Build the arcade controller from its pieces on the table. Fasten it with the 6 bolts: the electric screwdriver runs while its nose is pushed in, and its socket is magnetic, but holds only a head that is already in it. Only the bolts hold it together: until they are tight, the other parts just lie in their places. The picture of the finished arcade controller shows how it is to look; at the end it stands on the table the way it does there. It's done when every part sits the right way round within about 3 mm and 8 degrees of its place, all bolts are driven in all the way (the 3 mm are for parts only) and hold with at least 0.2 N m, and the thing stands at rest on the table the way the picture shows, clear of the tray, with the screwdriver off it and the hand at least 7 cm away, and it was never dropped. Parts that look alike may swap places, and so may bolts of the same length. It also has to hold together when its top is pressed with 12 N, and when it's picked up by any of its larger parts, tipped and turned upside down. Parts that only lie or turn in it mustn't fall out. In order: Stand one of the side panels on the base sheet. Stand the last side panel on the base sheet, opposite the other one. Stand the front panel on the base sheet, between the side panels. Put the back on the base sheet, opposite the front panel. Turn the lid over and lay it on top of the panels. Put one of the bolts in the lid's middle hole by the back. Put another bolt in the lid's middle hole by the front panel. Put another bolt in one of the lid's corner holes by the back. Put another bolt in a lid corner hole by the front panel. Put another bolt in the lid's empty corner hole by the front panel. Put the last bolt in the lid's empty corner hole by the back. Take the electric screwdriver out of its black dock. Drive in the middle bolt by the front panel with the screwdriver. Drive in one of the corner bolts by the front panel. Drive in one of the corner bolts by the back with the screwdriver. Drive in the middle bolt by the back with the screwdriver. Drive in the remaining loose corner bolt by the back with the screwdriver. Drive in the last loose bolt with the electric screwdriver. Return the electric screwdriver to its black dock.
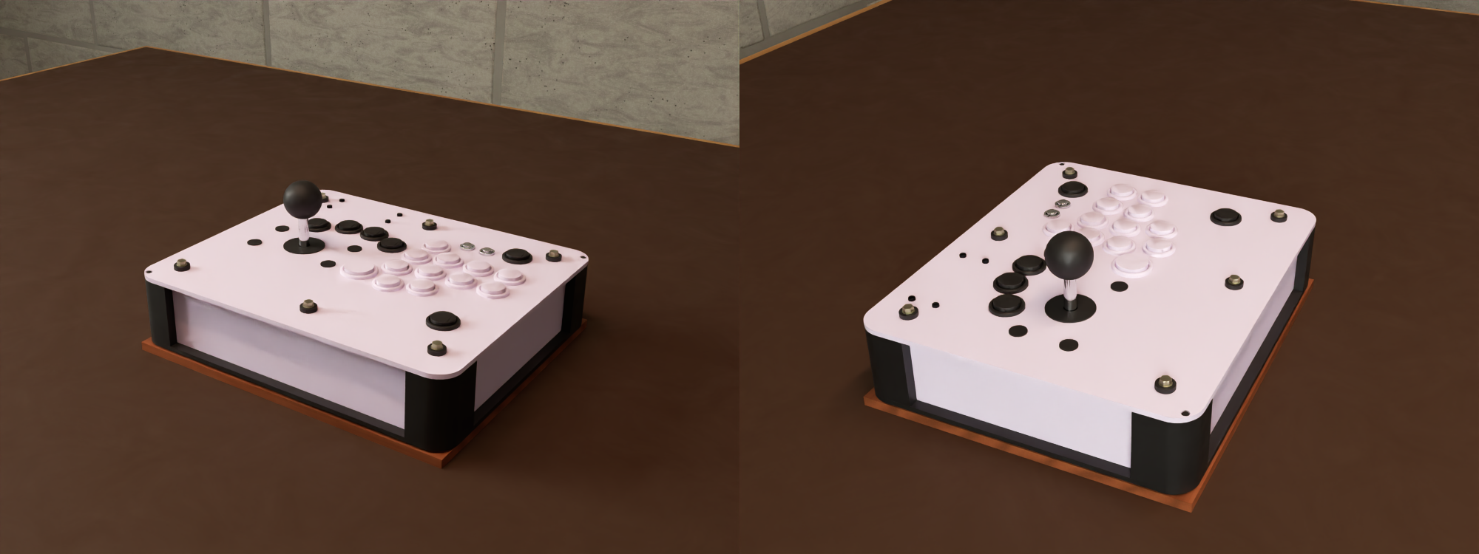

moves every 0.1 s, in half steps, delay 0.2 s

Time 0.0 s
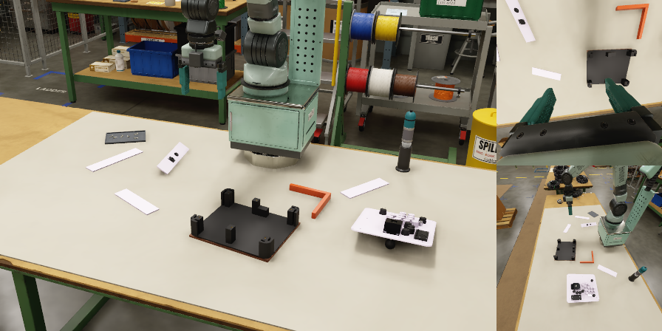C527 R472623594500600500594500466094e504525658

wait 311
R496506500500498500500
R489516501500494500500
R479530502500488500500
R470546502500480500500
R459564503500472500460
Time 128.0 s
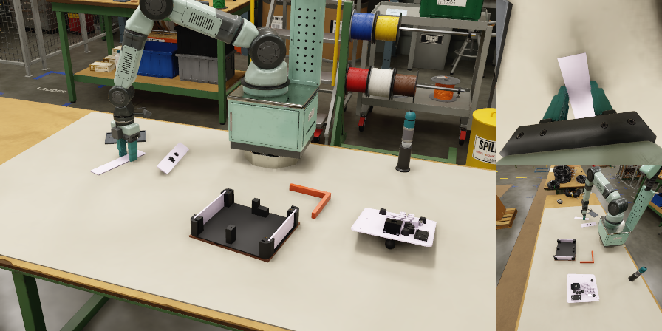C527 R398708673500600500579500438042e432575672

R502482495
R509472482
R518464468
R529462451
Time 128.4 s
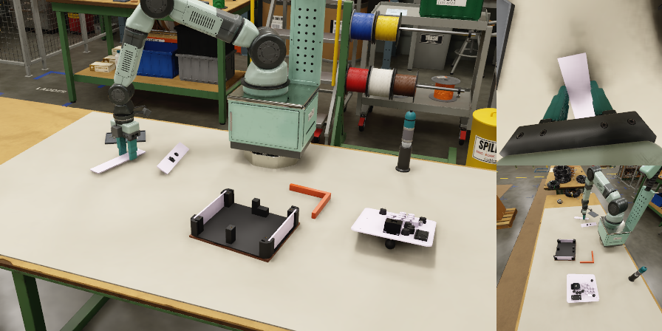C527 R398706673500600500579500438042e433574672

R539464437500498500500
R549468425500496500500
R554474421
R556474417500498500500
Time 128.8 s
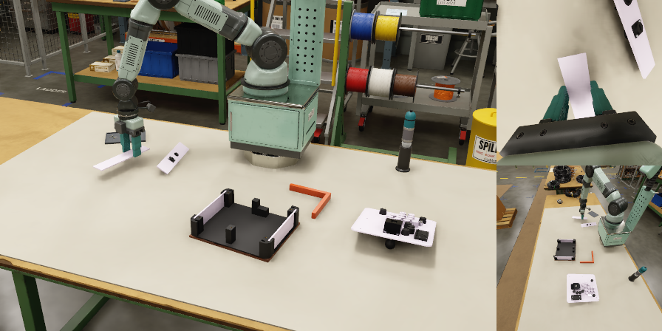C527 R405698661499600500579501439042e439566665

R556474417500496500500
R558476416499496498500
R562480414
R565484417500498500500
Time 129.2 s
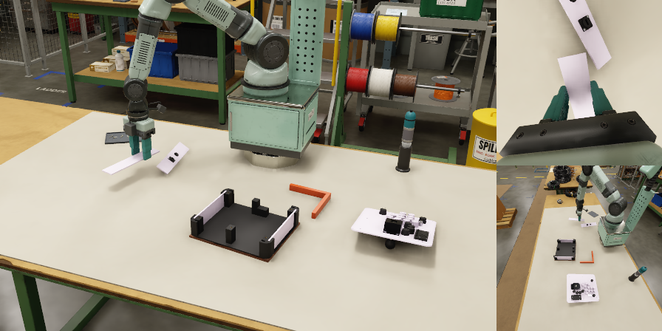C527 R417692643499600500581501441042e447559652

R570484417500496500500
R571484423
R571484423499496498500
R571486423
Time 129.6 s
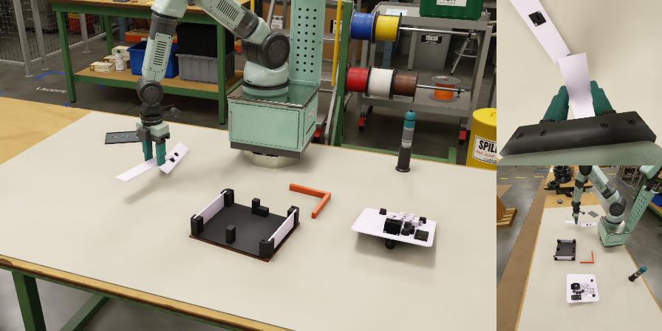C527 R431689625500600500582500443042e458555639

R573488419500498500500
R573490424500498500500e570494448
R575492428498496501500
R580492427
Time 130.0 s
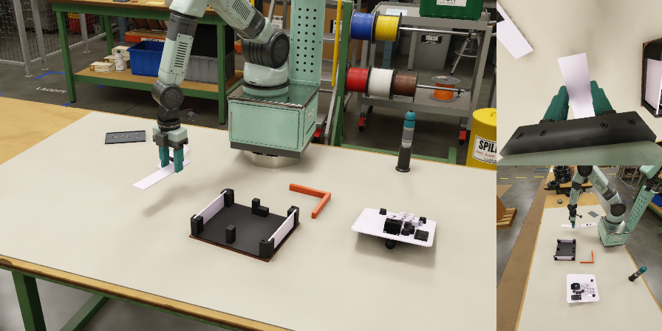C527 R447686609500600500583500444042e472552628

R579494430500496500500
R578498433
R584502432499496498500
R587502433
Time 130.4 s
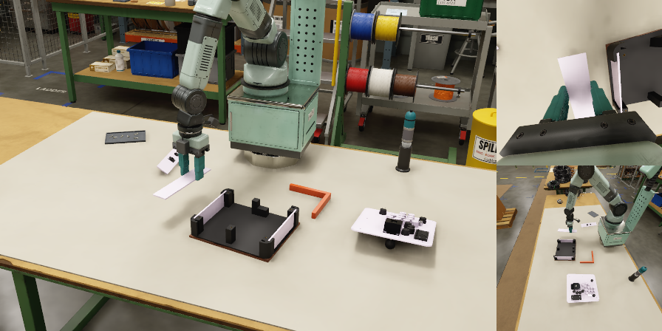C527 R463684594499600500585500447042e487552619

R585500438500498500500
R587502437500496500500
R590506438
R588506443
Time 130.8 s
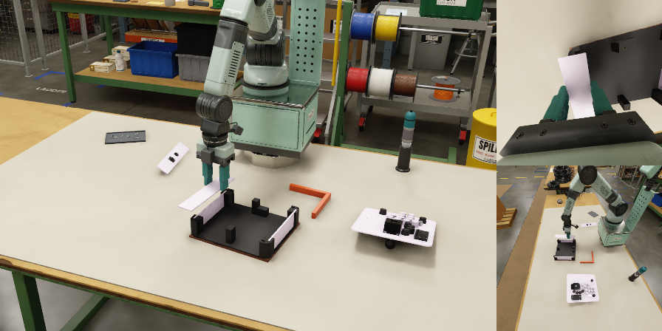C527 R482685580500600500586500448042e501554613

R591504446497498499500
R594504447497496499500
R591504449500496500500
R589510450500496500500
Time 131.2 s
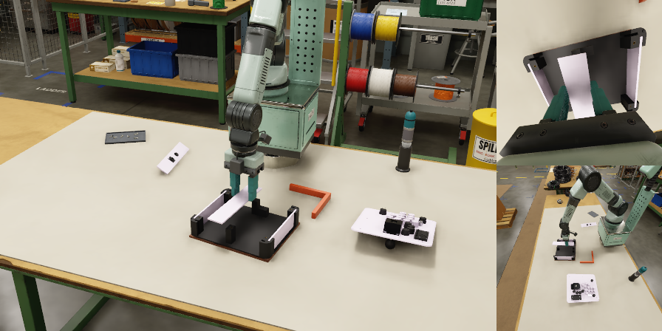C527 R501686568500600499587500450042e516558608

R581518456
R569524464
R553526473500498500500e541534488
R531526486
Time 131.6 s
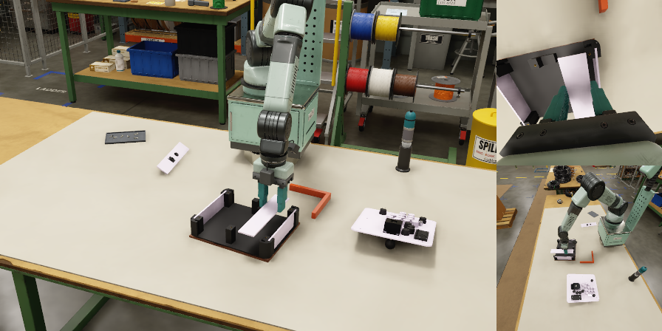C527 R519689558500600500588500452042e529563605

R515524494
R504516500
R502510499
hold
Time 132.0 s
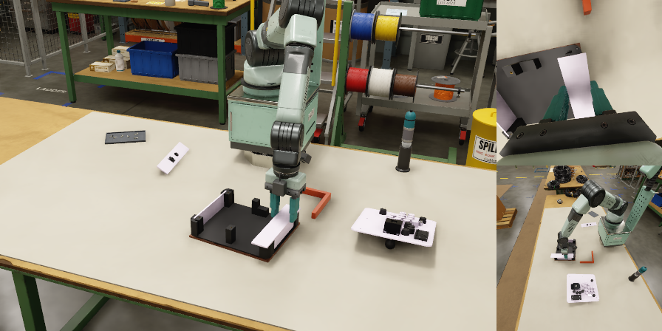C527 R525694555500600500588500453042e535570603

hold
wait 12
R498502501500500500515
R498502501500500500512
hold
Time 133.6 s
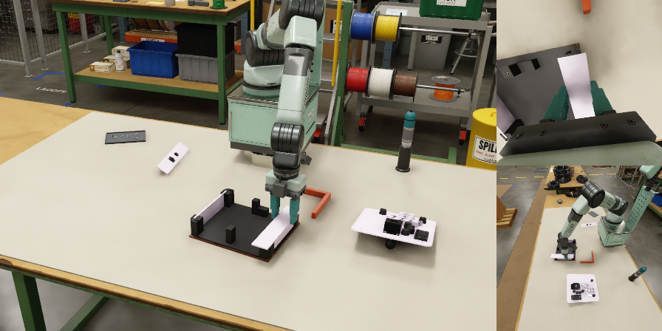C527 R525695555500600500588500453042e535570602

hold
hold
R502500499498500496500
R502498499496500493500
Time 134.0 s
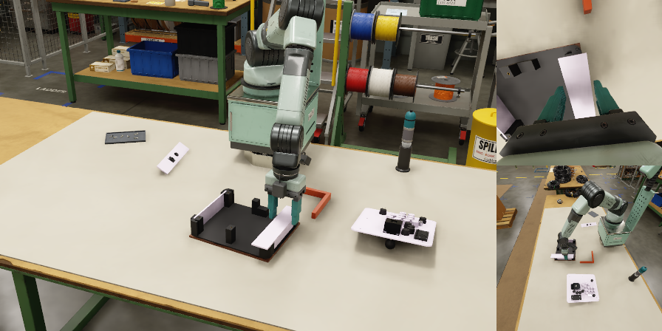C527 R525695555500600500588500453054e535570602

R500498500493500486500
R502500499489500479500
R499500498484500472500
R500500500484500468500
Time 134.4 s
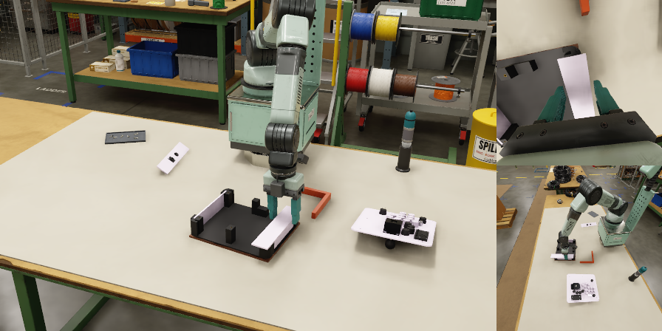C527 R526695555508600496588491453054e530569602

R498498501483500466500
R501498502483500466500
R501498502482500464500
R502498499482500464500
